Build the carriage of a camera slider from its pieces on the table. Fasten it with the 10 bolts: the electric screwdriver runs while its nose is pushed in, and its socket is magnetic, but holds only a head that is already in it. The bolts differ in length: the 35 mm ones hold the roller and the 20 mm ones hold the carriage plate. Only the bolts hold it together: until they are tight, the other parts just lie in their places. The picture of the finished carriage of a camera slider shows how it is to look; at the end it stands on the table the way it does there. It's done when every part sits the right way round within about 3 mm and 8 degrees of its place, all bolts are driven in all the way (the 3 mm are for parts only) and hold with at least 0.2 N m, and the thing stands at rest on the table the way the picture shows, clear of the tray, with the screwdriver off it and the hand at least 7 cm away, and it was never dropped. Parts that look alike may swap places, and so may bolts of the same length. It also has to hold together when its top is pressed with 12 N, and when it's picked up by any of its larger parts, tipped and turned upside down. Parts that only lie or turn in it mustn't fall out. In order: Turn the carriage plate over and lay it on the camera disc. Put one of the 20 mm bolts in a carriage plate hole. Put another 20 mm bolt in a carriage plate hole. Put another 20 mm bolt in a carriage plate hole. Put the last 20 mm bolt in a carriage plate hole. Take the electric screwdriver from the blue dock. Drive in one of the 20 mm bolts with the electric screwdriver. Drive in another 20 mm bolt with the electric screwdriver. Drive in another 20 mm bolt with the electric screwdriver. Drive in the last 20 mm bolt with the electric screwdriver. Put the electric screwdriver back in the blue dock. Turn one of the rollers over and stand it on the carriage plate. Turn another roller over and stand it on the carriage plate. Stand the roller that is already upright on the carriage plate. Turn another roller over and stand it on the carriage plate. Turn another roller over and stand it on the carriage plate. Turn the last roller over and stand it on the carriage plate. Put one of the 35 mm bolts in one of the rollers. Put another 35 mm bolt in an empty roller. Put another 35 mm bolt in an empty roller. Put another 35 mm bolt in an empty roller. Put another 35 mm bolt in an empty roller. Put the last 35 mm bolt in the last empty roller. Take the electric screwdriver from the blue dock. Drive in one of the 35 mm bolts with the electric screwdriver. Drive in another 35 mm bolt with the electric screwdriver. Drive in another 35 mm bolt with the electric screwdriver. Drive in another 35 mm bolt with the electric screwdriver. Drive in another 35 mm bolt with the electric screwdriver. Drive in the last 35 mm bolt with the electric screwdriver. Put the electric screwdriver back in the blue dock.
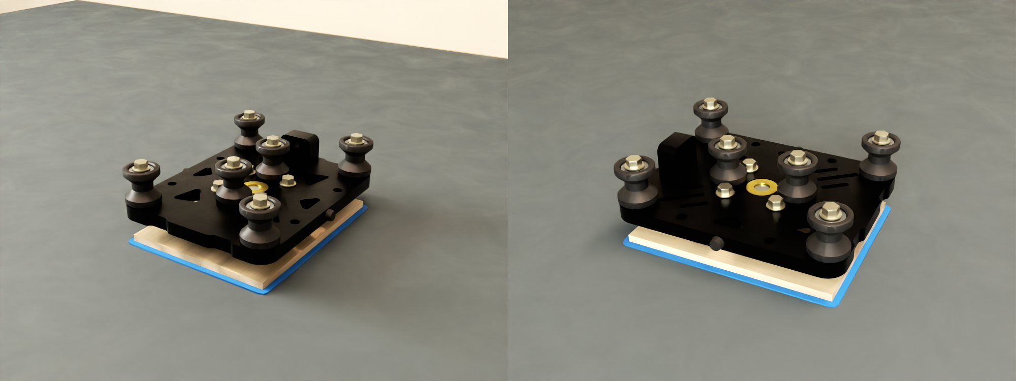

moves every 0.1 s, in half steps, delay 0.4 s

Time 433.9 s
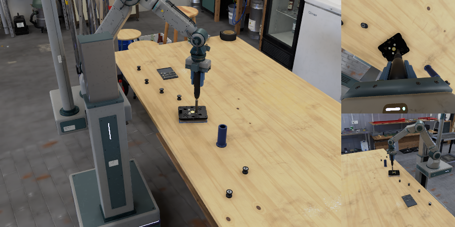C532 R526707633501600497587498452034e456603653

R500514500
R500512500
hold
R498510500
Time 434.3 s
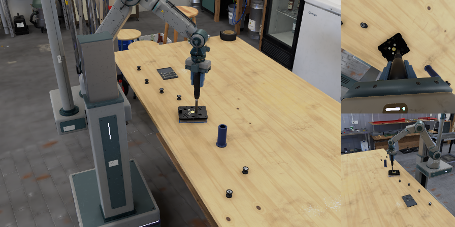C532 R526708633500600497588498452034e456604653

hold
R500510500
R500510500
R500512500
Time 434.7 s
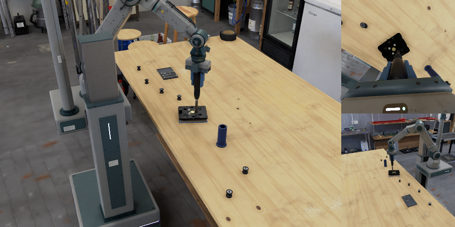C532 R526708633500600497588498452034e456604654

hold
hold
hold
hold
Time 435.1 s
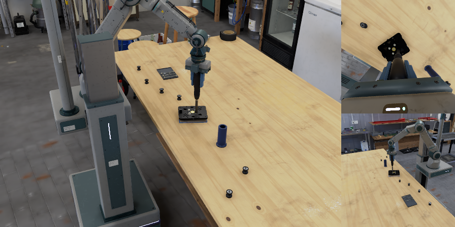C532 R526708633501600497588498452034e456604654

hold
hold
R500512500
hold
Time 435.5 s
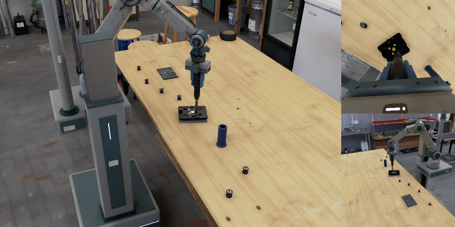C532 R526708633501600497588498452034e456604654

hold
hold
hold
hold
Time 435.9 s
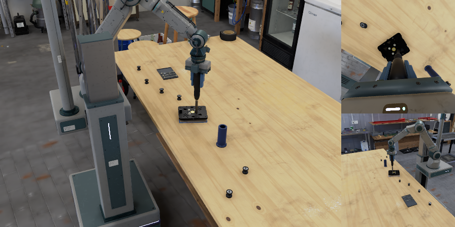C532 R526708633501600497588498452034e456604654

R498512500
hold
hold
hold
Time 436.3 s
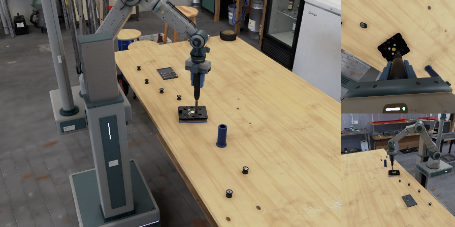C532 R526709633501600497588498452034e457604654

R500512500
hold
hold
hold
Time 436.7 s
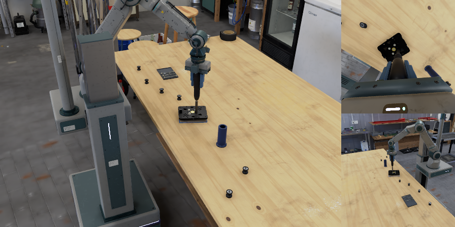C532 R526709633501600497588498452034e456604654

hold
R500512500
hold
hold
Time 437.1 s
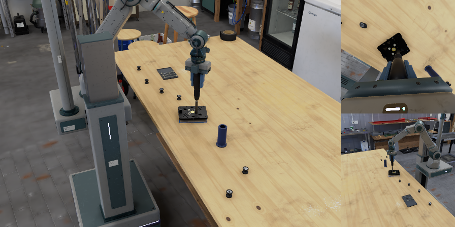C532 R526709633501600497588498452034e457604654

hold
R500512500
hold
hold
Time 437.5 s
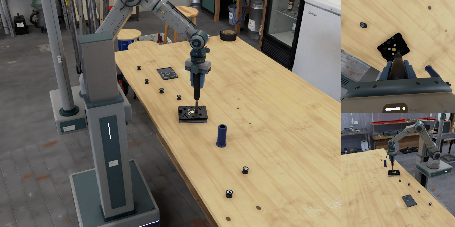C532 R526709633501600497588498452034e457604654

hold
hold
hold
hold
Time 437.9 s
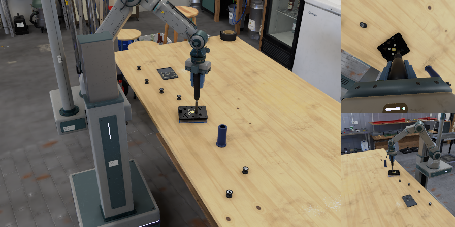C532 R526709633501600497588498452034e457604654

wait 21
R500510500
R500506500
R500500500
R500488500
R502478496500498500500
R507464484500494500500
R512452469500488500500
R519450451500480500500
R529452438500474500500
